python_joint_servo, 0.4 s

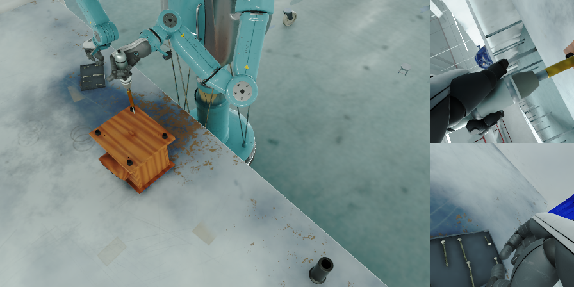R joints 83 32 -122 106 59 -96 171, 387 -267 59, 1 -4 -100, 9 -100 4, 3, tips 18 34 107, 18 60 108, 6 43 74. L joints 40 29 -49 135 -19 -91 -18, 505 186 342, 69 64 -34, -70 70 -9, 0, tips 65 -96 79, 21 -33 77, 5 -33 67. Torso joints 346. Base. Camera 798 879 1042, -40 -43 -80, -74 67 1
right.servo_j([1.447, 0.563, -2.132, 1.847, 1.023, -1.677, 2.981])
right.gripper.move(0.003)
right.move_thumb(0.018, 0.034, 0.107)
right.move_index(0.018, 0.060, 0.108)
right.move_middle(0.006, 0.043, 0.074)
left.servo_j([0.697, 0.508, -0.851, 2.361, -0.334, -1.592, -0.317])
left.gripper.move(0.000)
left.move_thumb(0.065, -0.096, 0.079)
left.move_index(0.021, -0.033, 0.077)
left.move_middle(0.005, -0.033, 0.067)
torso.move(0.346)
base.move(0.000, 0.000, 0.000)

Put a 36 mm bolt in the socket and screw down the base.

right.servo_j([1.371, 0.556, -2.106, 1.790, 0.965, -1.664, 2.968])
left.servo_j([0.700, 0.506, -0.847, 2.364, -0.328, -1.599, -0.320])
left.move_index(0.021, -0.033, 0.072)
left.move_middle(0.005, -0.036, 0.061)
